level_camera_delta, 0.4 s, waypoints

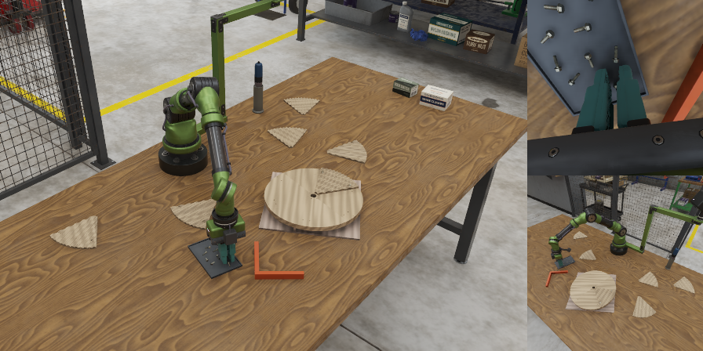R -83 1058 1137, 2 100 -4, 93 -1 37, 11. Camera 1079, 1 57 82, 100 -2 0

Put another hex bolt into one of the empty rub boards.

R499505500500500500497
